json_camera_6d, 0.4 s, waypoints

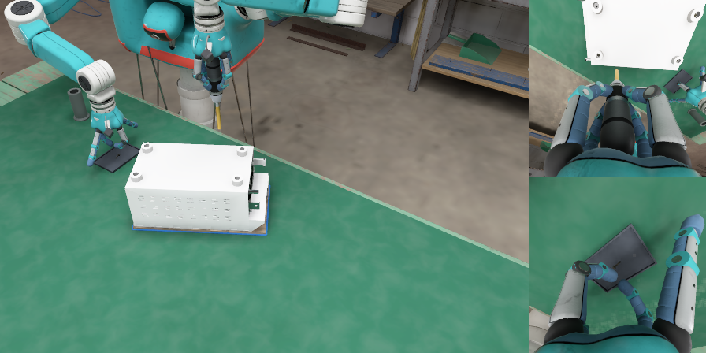R -411 -82 1319, 0 75 66, -90 -30 33, 6, tips 0 -10 111, 93 0 111, 0 10 111, -95 0 110. L -110 -206 1056, 1 75 66, -70 47 -53, 22, tips 0 17 123, 18 0 122, 0 -18 122, -17 0 122. Base. Camera 848, 0 -75 -66
{"right": {"position": [-0.411, -0.082, 1.319], "rotation": [-0.444, 0.596, -0.669, -0.896, -0.295, 0.331], "gripper": 0.006, "thumb": [0.000, -0.010, 0.111], "index": [0.093, 0.000, 0.111], "middle": [0.000, 0.010, 0.111], "ring": [-0.095, 0.000, 0.110]}, "left": {"position": [-0.110, -0.206, 1.056], "rotation": [0.714, 0.457, -0.530, -0.700, 0.474, -0.534], "gripper": 0.022, "thumb": [0.000, 0.017, 0.123], "index": [0.018, 0.000, 0.122], "middle": [0.000, -0.018, 0.122], "ring": [-0.017, 0.000, 0.122]}, "base": [0.000, 0.000, 0.000]}

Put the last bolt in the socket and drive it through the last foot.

{"right": {"position": [-0.410, -0.051, 1.345], "rotation": [-0.443, 0.596, -0.670, -0.896, -0.295, 0.331], "gripper": 0.006, "thumb": [0.000, -0.010, 0.111], "index": [0.097, 0.000, 0.108], "middle": [0.000, 0.010, 0.111], "ring": [-0.097, 0.000, 0.108]}, "left": {"position": [-0.110, -0.207, 1.056], "rotation": [0.714, 0.457, -0.530, -0.700, 0.474, -0.534], "gripper": 0.007, "thumb": [0.002, -0.009, 0.105], "index": [-0.019, 0.003, 0.094], "middle": [0.006, 0.015, 0.096], "ring": [0.014, 0.004, 0.100]}, "base": [0.000, 0.000, 0.000]}
